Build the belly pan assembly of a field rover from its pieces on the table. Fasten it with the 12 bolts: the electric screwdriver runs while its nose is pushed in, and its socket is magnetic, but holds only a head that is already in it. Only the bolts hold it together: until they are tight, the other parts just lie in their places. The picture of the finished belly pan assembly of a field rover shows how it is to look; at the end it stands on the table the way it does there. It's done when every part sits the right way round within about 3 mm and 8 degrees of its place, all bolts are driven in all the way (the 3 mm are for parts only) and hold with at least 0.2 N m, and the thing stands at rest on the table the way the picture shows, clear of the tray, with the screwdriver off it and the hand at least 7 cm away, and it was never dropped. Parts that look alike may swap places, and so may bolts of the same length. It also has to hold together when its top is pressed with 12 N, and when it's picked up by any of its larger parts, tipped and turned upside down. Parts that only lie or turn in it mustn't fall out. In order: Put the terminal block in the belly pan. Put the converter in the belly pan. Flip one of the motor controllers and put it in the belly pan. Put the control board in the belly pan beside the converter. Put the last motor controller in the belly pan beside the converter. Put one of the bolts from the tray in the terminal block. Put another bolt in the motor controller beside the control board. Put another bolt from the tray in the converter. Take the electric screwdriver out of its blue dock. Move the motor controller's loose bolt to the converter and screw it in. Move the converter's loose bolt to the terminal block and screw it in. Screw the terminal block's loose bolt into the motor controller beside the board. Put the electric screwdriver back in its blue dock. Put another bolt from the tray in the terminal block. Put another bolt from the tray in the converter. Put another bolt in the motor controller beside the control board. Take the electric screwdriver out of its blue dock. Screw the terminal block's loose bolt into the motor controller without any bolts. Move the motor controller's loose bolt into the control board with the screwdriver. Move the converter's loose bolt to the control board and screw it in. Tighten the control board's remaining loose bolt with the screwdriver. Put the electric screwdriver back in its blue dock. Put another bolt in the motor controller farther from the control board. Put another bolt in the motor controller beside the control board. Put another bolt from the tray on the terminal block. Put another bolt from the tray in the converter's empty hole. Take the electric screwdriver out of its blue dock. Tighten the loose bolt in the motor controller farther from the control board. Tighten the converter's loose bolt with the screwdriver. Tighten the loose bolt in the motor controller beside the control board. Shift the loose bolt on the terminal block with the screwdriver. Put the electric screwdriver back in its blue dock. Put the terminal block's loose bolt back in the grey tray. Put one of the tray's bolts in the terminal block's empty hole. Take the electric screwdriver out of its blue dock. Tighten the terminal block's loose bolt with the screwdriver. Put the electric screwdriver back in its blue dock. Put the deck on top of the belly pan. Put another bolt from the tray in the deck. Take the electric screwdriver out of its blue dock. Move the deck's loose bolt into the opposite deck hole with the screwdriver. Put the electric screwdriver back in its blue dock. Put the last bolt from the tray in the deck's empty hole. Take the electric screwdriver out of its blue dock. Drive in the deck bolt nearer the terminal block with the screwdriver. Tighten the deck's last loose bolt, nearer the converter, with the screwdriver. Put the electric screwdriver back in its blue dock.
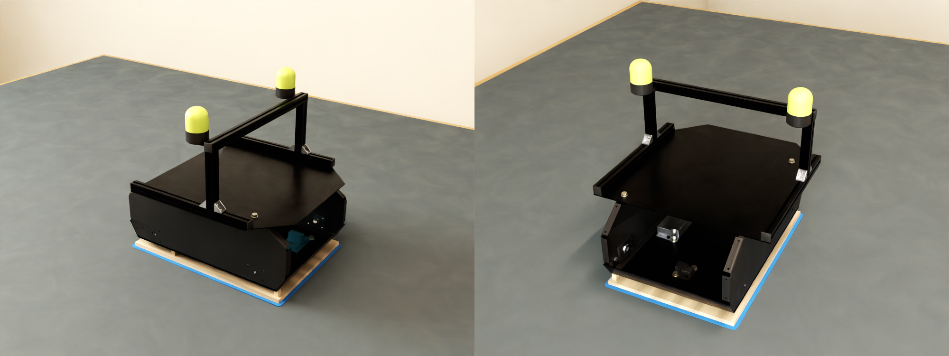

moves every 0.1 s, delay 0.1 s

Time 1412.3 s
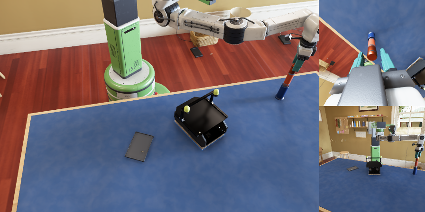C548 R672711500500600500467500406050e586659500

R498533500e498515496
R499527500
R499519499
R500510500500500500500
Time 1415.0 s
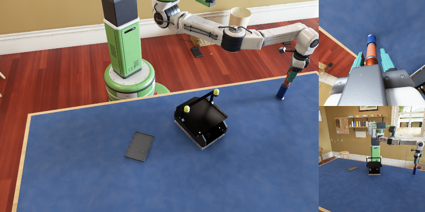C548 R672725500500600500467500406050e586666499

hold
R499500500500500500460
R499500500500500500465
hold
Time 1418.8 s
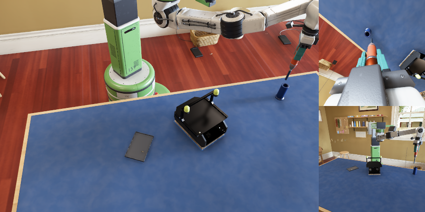C548 R664688496500600500462500408030e581647497

R455500470501510500500e454497461
R454500470501510500500
R454499471501510500500
R456499471501510500500e454498474
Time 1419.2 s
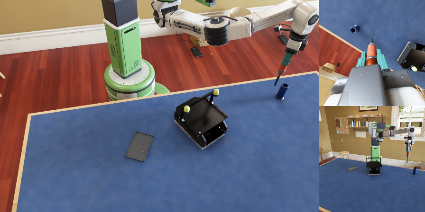C548 R643688481501600501448501415030e558646478

R456500471501510500500
R455501472501510500500
R455502471501510500500e454501484
R455500470501510500500
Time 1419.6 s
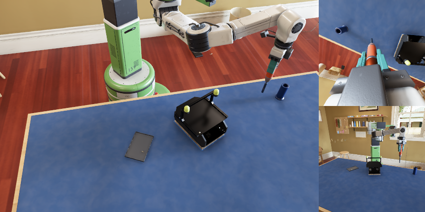C548 R626688471501600502437502422030e543646471

R456499469501510500500e456499490
R456499470501510500500
R456499471501510500500
R455500471501510500500e458501497
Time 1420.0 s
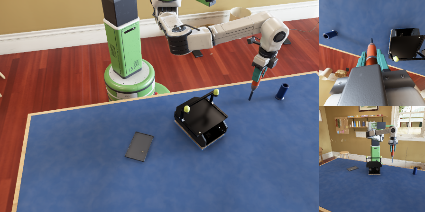C548 R608689457502600503426504433030e524646466

R455499471501510500500
R456498471500510500500
R455499472501510500500e463501503
R454499472501510500500
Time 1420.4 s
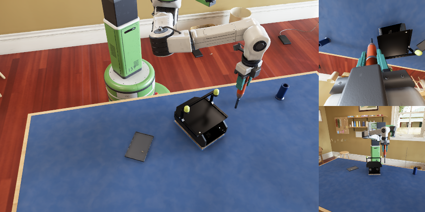C548 R589689445503600504417505445030e507647465

R453499471501510500500
R454500471501510500500e468502505
R453501471501510500500
R453500471500510500500
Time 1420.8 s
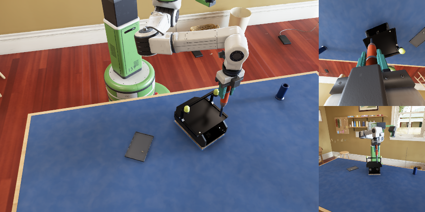C548 R566689431504600505409506460030e489648467

R455500471500509500500e477502507
R458501473501509500500
R471508481501506500500
R485514490500503500500
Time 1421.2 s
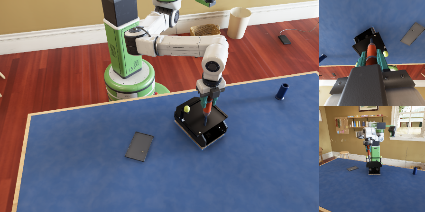C548 R550690420505600505405507471030e482649469

R495511497500501501500
hold
hold
hold
hold
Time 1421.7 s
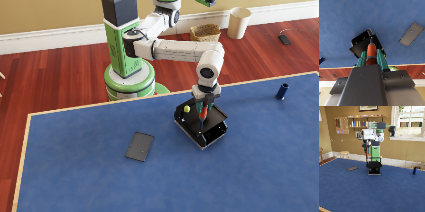C548 R548694419505600505404506472030e480652469

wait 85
R500500502
R498505512498500501500
R497510519496500502500e483500507
R498512515497500502500
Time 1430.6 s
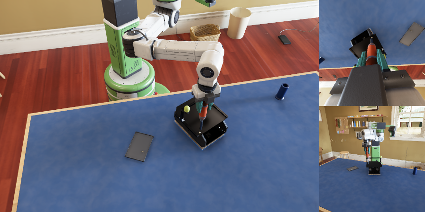C548 R548696422503600503404504472030e476653471

R501511507498500502500
R503510502499500502500
R503507502499500502500
R502504501
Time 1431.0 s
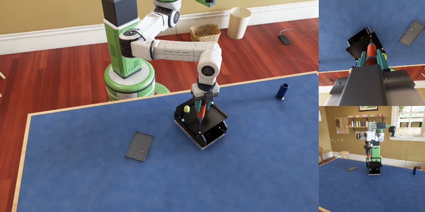C548 R548701425500600500404500472030e476654471

R500503501
hold
R500500500
R500499500
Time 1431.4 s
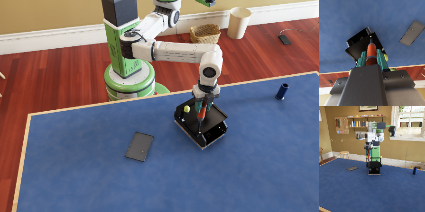C548 R548703425500600500404500472030e476655471

hold
hold
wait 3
R500500501
hold
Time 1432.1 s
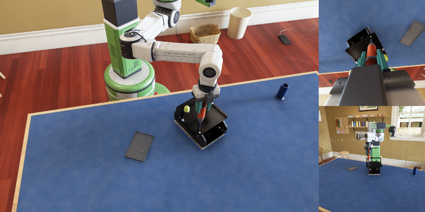C548 R548703425500600500404500472030e476655471

hold
R499501500
hold
hold
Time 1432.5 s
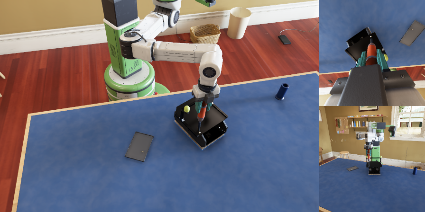C548 R548703425500600500404500472030e476655471

R500501500500500501500
hold
hold
hold
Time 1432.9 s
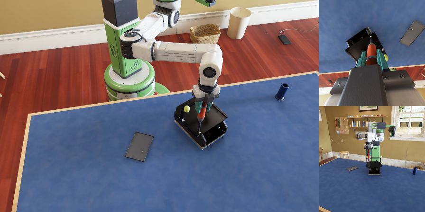C548 R548703425500600500404500472030e476655470

hold
hold
hold
hold
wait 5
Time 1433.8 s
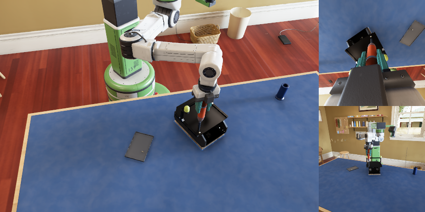C548 R548703425500600500404500472030e476655470

R499500501
R498496500500500500500
R497492499501500499500
R498490495501500497500
R499491491501500497500
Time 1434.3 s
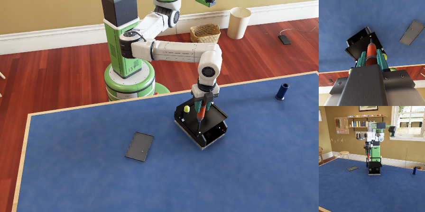C548 R548701424501600501404502472030e475655471

R500494489502500497500
R501498490502500497500
R500501494
R500503499
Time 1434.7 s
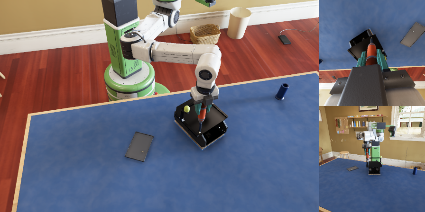C548 R548700421505600503404506472030e477655470

R500502500
R500501500
R500500500
R500500501
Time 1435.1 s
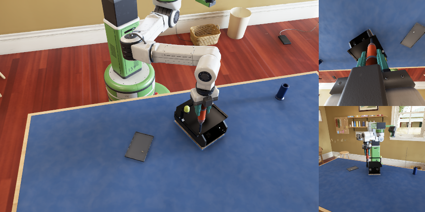C548 R548701420505600503404506472030e477656470

R500500500e500497500
R500500500
R500500500
R500501501
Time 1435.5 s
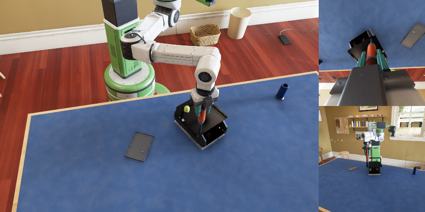C548 R548702420505600503404506472030e477656470

hold
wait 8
R499501500
R495501496503500496500
R491502493506500492500
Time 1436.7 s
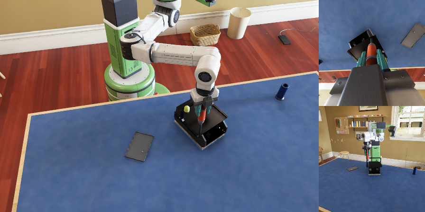C548 R548702421505600503404506472030e476656470

R489503492506500491500
R490503493505500492500
R490504493505500492500
R489504493506500492500
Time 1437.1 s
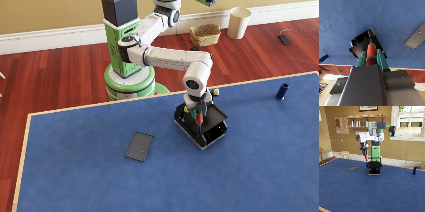C548 R543703417518597513406521473030e473662471

R489505493506500492500
R489506493505500492500
R493504495503500495500
hold
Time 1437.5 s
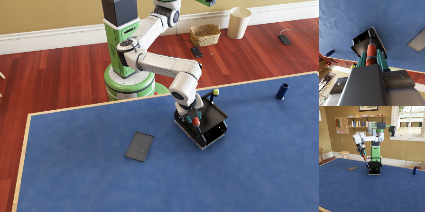C548 R539704414529593520409534475030e472665471

hold
hold
hold
hold
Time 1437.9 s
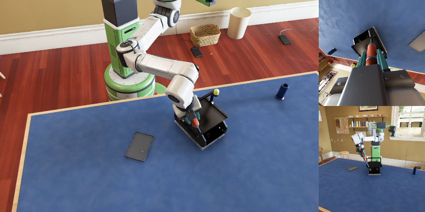C548 R538704414531593521410536475030e472666471

hold
R498502499500501499500
R494504496503501496500
R490506494505500493500
R491507494504500493500e500507500
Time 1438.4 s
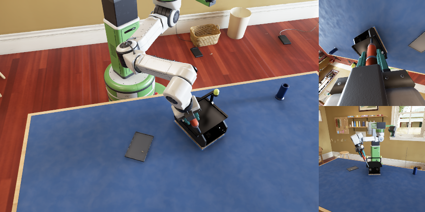C548 R537705413535590525412541477030e472668471

R493507496503500495500
R494506497503500496500
R496505498502500498500
hold
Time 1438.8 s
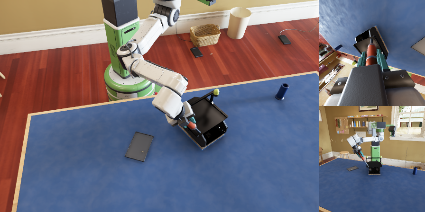C548 R534707411543586529415549479030e473670471

hold
R500501500
hold
hold
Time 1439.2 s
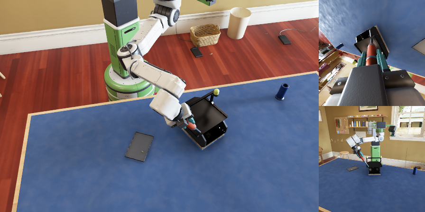C548 R534707411544584530416551480030e473671471

hold
R500500500
R503496502497500504500
R506492504496500506500
R507491505495500507500
R508490506495500508500
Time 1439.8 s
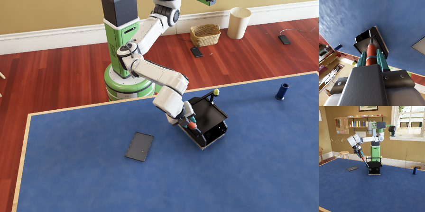C548 R535706412540587528414546479030e472669471

R510489507494500509500
R513488508493500510500
R514488509493500511500
R515487510492500511500
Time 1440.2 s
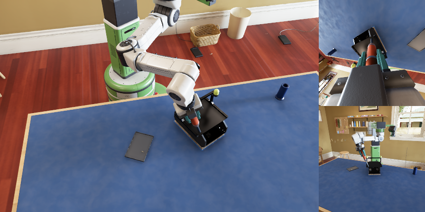C548 R539702415528594519409532475030e472664471

R516486510492500512500e509477498
R518486510492500512500
R517489509492500511500
R514493507494500509500
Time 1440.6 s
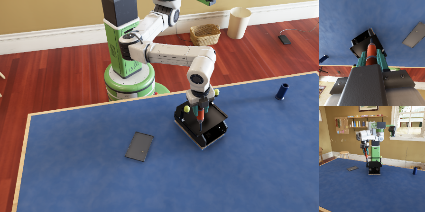C548 R547697419508599506404510472030e478654470

R509497505496500506500
R506499503498500504500
hold
hold
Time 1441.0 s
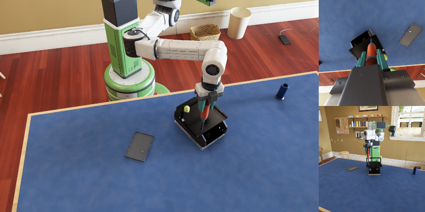C548 R551696421500600500404500472030e480652469

R499499500499500500500
hold
R500499501
hold
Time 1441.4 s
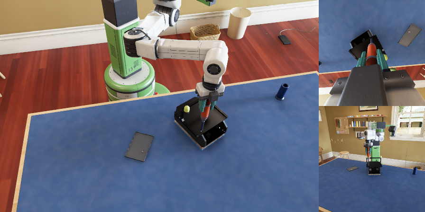C548 R551696421500600499404499472030e481651469

hold
hold
hold
hold
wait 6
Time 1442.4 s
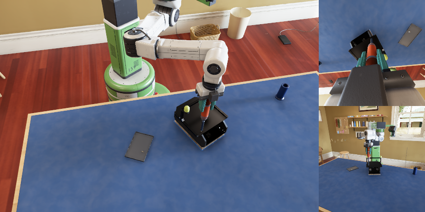C548 R551696421500600499404499472030e481652469

hold
hold
hold
hold
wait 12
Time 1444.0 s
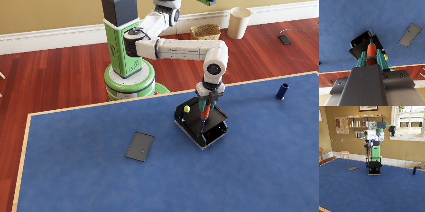C548 R551696421500600499404499472030e481652469

hold
hold
hold
hold
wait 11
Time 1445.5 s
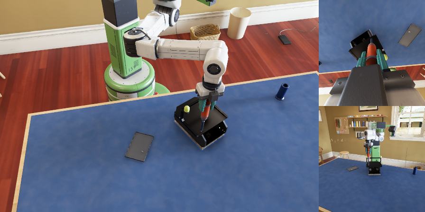C548 R551696421500600499404499472030e481652469

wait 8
R500498500
R501490506
R501480514
R502470523e494476507
R504466530e493462512
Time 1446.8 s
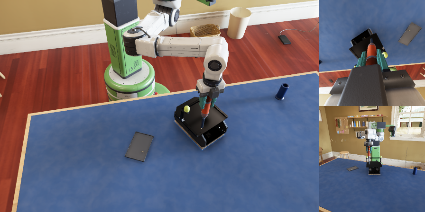C548 R551692424500600499404499472030e480650470

R505468537e493464514
R505474541501500500500
R506483545
R506492547e491487509
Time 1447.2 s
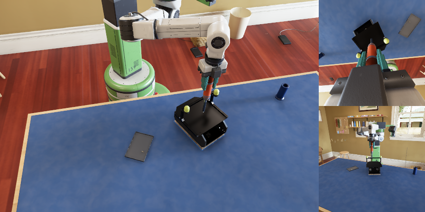C548 R553679441500600499404499472030e476635476

R507498549e492496505
R507498550
R506505547
R504515540
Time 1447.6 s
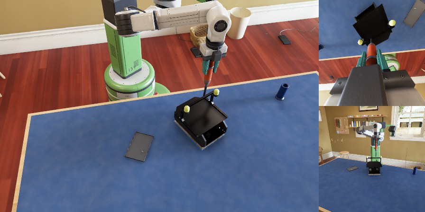C548 R556678459499600499404499472030e473634477

R502528525
R501537510
R501536502
R501528500
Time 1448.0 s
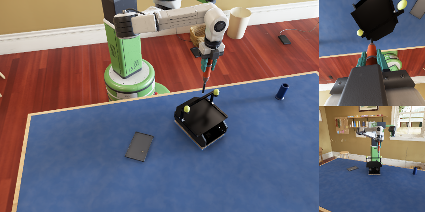C548 R557691471499600500404499472030e472640476

R500515500e499507498
R500505500
hold
R500499500
